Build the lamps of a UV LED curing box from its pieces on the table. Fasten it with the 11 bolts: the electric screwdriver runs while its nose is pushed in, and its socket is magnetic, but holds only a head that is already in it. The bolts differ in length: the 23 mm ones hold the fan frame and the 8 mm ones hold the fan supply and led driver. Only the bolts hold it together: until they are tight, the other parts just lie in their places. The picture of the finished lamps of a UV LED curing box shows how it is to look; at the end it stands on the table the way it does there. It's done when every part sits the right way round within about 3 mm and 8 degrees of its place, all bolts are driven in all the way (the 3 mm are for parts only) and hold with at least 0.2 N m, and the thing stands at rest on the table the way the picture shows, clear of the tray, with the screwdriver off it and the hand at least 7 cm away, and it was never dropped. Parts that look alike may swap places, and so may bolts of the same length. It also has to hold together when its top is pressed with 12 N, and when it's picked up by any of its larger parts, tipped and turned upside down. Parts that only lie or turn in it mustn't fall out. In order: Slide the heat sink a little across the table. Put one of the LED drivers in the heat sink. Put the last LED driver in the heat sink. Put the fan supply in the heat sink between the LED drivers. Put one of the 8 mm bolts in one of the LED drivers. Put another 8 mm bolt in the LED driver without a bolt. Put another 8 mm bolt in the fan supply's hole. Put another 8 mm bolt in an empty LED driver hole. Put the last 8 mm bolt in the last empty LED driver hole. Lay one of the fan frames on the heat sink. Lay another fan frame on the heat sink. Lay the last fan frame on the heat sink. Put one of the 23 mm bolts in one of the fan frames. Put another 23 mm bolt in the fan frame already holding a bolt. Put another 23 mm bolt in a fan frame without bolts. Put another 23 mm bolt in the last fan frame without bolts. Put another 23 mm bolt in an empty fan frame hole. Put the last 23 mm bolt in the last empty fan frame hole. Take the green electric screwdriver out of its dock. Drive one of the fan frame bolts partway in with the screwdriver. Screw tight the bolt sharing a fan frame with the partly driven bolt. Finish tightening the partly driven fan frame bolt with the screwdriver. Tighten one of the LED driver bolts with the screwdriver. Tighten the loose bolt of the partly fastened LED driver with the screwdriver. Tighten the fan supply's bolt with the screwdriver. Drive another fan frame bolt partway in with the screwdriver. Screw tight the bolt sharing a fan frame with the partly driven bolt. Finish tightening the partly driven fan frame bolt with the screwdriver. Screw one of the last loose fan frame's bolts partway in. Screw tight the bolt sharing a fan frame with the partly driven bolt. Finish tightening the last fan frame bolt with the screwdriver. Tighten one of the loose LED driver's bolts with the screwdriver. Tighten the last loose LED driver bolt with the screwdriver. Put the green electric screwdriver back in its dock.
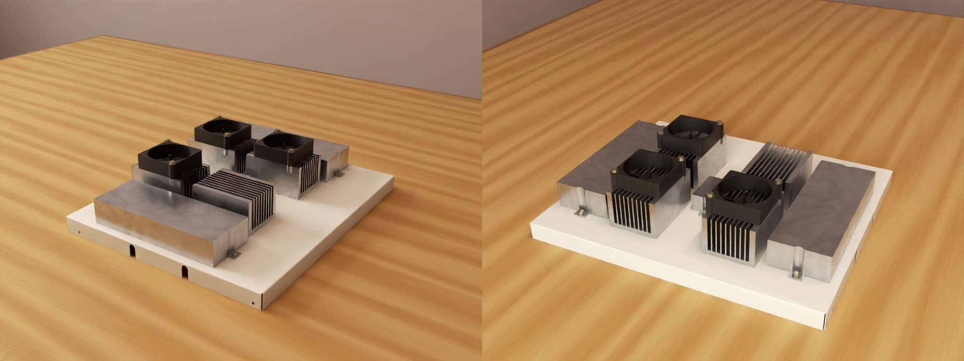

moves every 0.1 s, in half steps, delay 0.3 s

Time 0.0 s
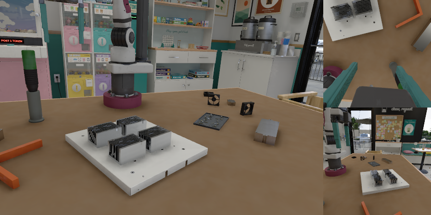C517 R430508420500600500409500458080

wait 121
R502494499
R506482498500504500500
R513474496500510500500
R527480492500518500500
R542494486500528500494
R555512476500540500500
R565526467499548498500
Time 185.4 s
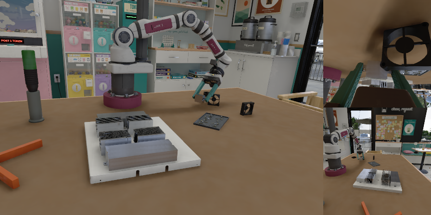C517 R548567496448564443574500432056

R502508499500500500500
R499506498
R499504498
R499504498
R499504498
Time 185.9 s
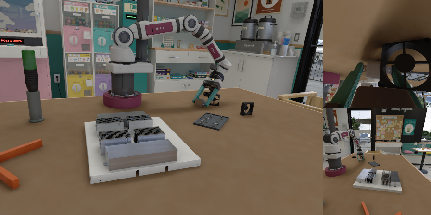C517 R549571496448564443574500433056

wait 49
R500504500500500500517
hold
hold
hold
hold
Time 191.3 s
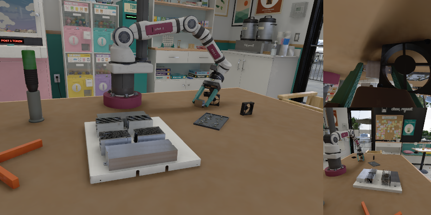C517 R549571495448564443574500433056

hold
R502496501
R509484510
R515472516499500498500
R518464520499502498500
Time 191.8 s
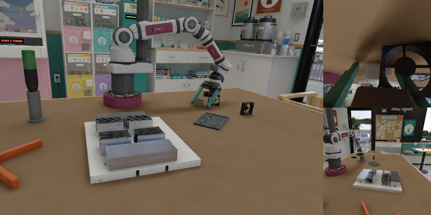C517 R549571495448564443574500433073

R517462516500508494500
R509468508500520485500
R498476501500534477484
R491482496501550468500
R488484493502560464500
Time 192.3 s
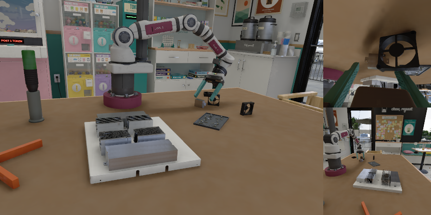C517 R552563499448567447569496428073

R485486490502564464500
R484490488501566466500
R486494487504568470500
R488496487504570472500
R488498489507570473500
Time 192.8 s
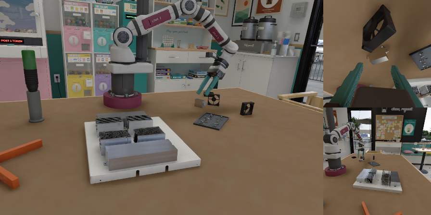C517 R549559498450582471528483405057

R487500489508570477500
R487500489510570478500
R488498487513572482500
R490496488516570483500
R490498488517568487500
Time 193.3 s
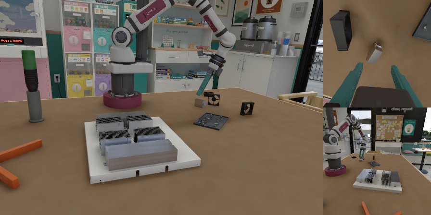C517 R545559495464593504463489408057

R491500490519568488500
R491500490524568489500
R491498490526566490500
R490498488531564491500
R490500488533562493500
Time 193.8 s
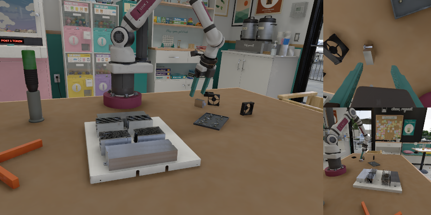C517 R542559493490593534415510448057

R493500490536560496500
R493500491541558497500
R495500491543554496500
R495500491545552496500
R498500494547548497500
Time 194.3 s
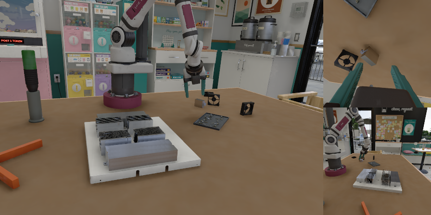C517 R540559490525577559403522512057

R499502496547542497500
R499506498545536496500
R502508499538530495500
R505512503532522497500
R509516508522514498500
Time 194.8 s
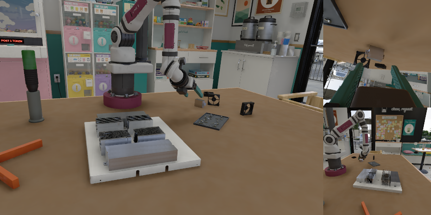C517 R539559488552551569416512554057

R512518513515508500500
R514514513506504500500
R511510509
R505506505
hold
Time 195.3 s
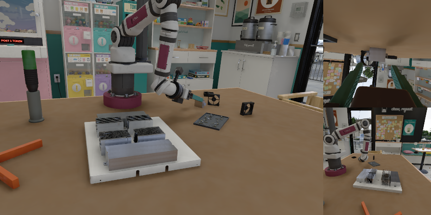C517 R542563490563534570426500567057

hold
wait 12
R506506507
R515512515500498500500
R518518520
R521522521
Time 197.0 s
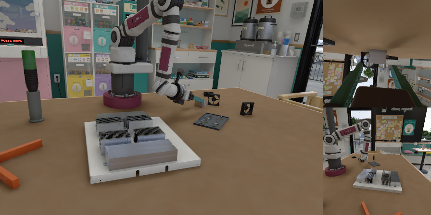C517 R543564491563534569426500567057

R516520518
R512514513
R506510507
R505508503
R503504503
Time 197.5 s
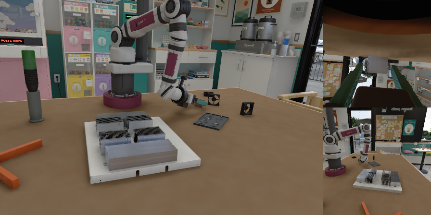C517 R547568496563534570425500567057

R503502503
hold
hold
R500500500500500500460
R500500500500500500460
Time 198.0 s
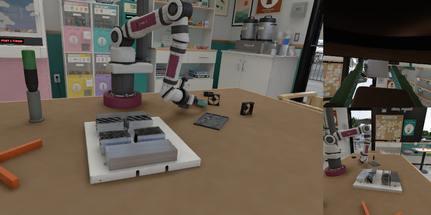C517 R549570497563534570426500567057

R500500500500500500460
R500500500500500500460
R500500500500500500460
hold
hold
hold
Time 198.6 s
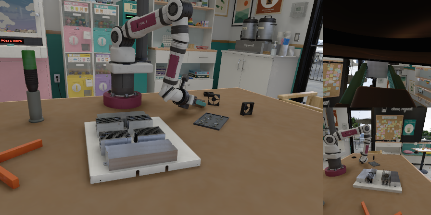C517 R549570497563534570426500567040

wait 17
R499488498
R501470498
R497456488500502506500
R491450477498506515500
R485450456496512528500
R482456437495518539500
R479464425494522545500
R478472423495524549500
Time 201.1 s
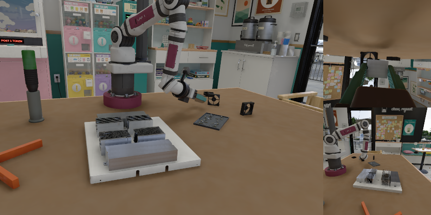C517 R548562495562538568427497568040

R476476422495528549500
R474478422495528547500
R469480421497530547500
R465482421499532546500
R460484418499534548500
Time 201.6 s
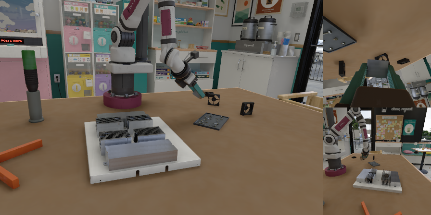C517 R543553476554564554448475582040

R455486415502536549500
R452488412502538549500
R451490410501540548500
R447490411501542546500
R442492413502544543500
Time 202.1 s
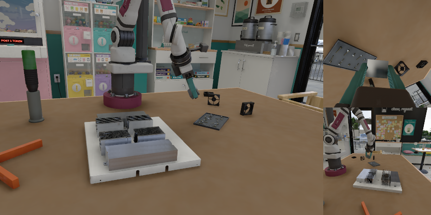C517 R533548456537583541487461591040

R438496414502544543500
R437498416501544541500
R432500415501544539500
R428500417500544537500
R425506420500542535500
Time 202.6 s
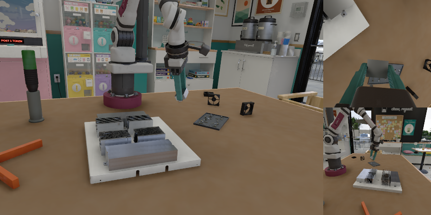C517 R520546433517593534536462585040

R424510424499542534500
R420516425499542532500
R419518428498540530500
R425522434498534528500
R434526444496530524500
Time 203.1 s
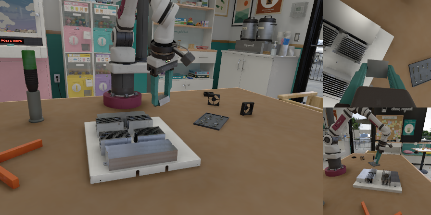C517 R502547412500595532575478563040

R447534459497524518500
R461540472498516513500
R477544484498508509500
R491542492
R499534498
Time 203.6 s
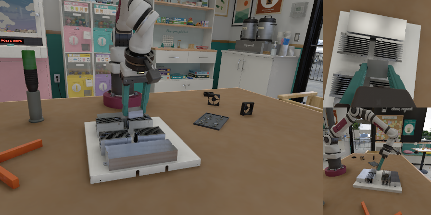C517 R484553396490594533593496537040

R500524500
R500514500
R500506500
hold
hold
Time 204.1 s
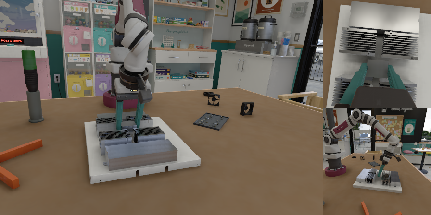C517 R481562394488594533594500534040

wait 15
R500500500
R500504500498500499500
R500508500
R500510500
R500510500
R500510500
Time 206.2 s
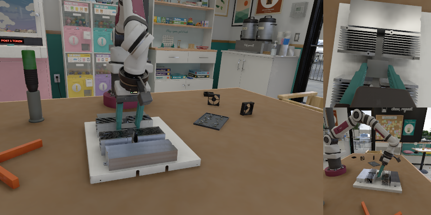C517 R481563394488594532594500534040

R500510500
R500510500
R500510500
R502508499
R502504499
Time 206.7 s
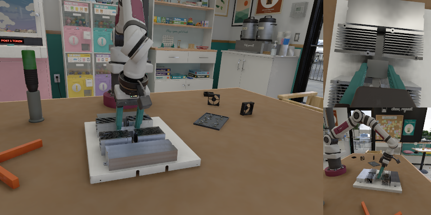C517 R481566394489594532594500534040

R502502499
hold
R500502500
hold
R500502500
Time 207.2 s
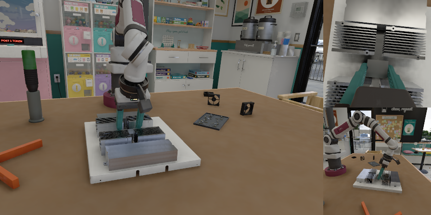C517 R481568394489594532594500534040

R500502500
R500502500
R500502500
R500502500
hold
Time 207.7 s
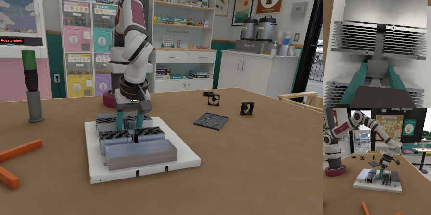C517 R481568394489594532594500534040

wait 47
R500502500500500500514
R500502500500500500508
hold
hold
hold
R500488500
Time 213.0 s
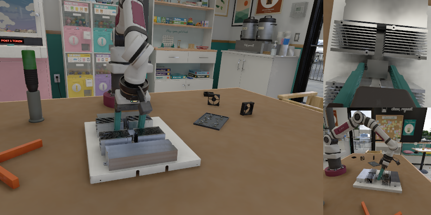C517 R481569394488594532594500534054

R500472500
R500460500
R502454501
R503452503
R505454505501496498500
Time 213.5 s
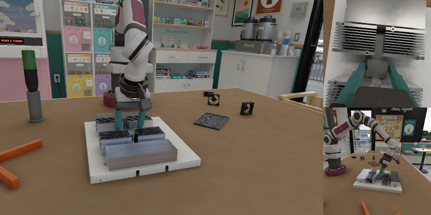C517 R481566394488594532594500534048

R517454516500486494500
R535454529499474490532
R555460540498462484500
R570466547498450480500
R575472551498444478500
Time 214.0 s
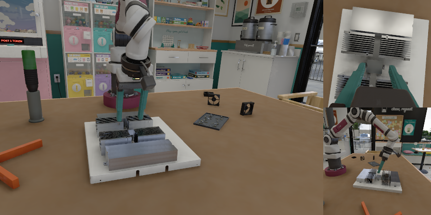C517 R483554396489595531592498538048

R574478554497440476500
R572484556499440473500
R573490560499438473500
R573494560499436473500
R573494558499436473500
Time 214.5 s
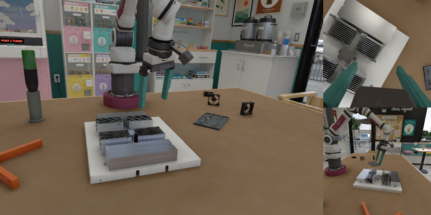C517 R500546408493597523566487574080

R570496557499436473500
R570498555499436473500
R568502557499436473500
R570506561499436473500
R573512566499436473500
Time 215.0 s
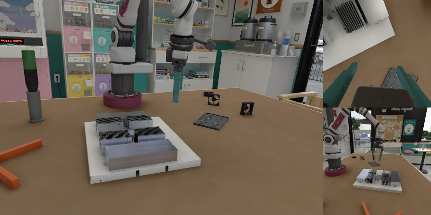C517 R518543424503598519512481597080

R575518566499438473500
R573522565501440475500
R568522562501444475500
R561524553500450477500
R552528543499458482500
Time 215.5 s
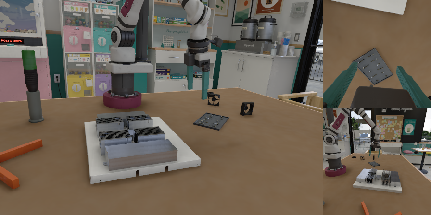C517 R536545440512597521454487588080

R542532530500470485500
R529534521501480489500
R518528512500488492500
R509520504501494496500
R504512499
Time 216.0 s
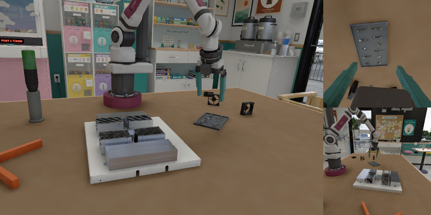C517 R550552453518595527421498562080

hold
hold
hold
hold
hold
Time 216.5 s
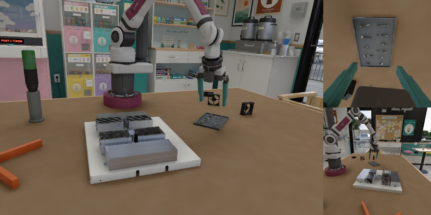C517 R552557454520594528418500557080

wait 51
R500500500501504496500
R501498502504510491500
R496502495508520483460
R493508481510530476460
R484514465511544474460
R476514453511554474460
R476510453511560474460
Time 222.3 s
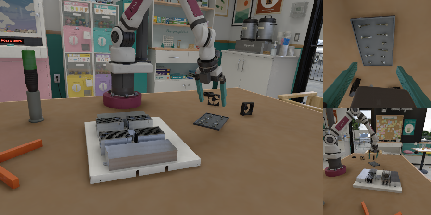C517 R552557452534589529427506568070

R486506465514562475471
R504502476517562472500
R525498485518562470500
R539498491517560466500
R549500496515560465500
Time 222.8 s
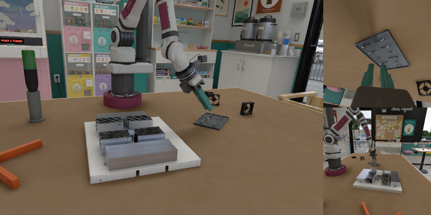C517 R548559443562577516467508594012

R548504499509558466500
R540512503504556470500
R526518511497552474500
R510522520492546479500
R496522524490534486500
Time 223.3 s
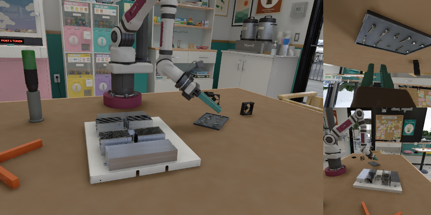C517 R558560442582555485519497598012

R493520525489524491500
R493520519492514494500
R497520511495506497500
R501516504
hold
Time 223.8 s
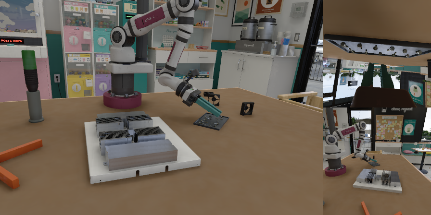C517 R559565446579542456549499587012

hold
hold
hold
hold
hold
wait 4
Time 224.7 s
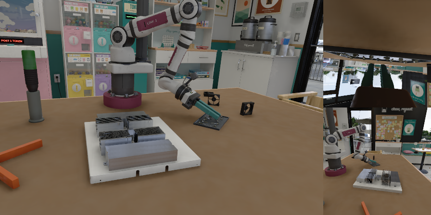C517 R559568447579541454550500587012

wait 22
R500504500
R500510500
R500510500
R502508499
R501506498
R501506498
R500506500
hold
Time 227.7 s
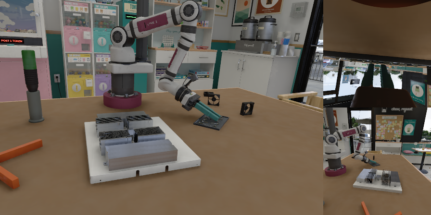C517 R559570447579541454550500587012

R498504501
R500504500500500500488
hold
hold
hold
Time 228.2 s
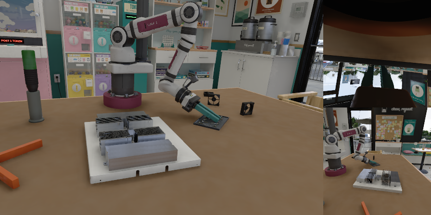C517 R559571447579541454550500587012

hold
hold
hold
hold
hold
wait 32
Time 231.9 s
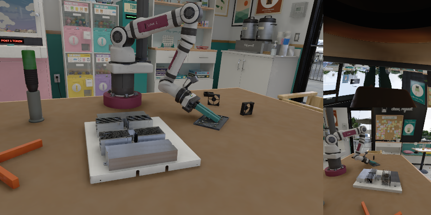C517 R559571447579540454550500587006

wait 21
R499498498
R501488496
R508476491502496501500
R519476480504488507500
R527476469507476510500
R523470464512466511500
R509464464515460515500
R483466470514458519500
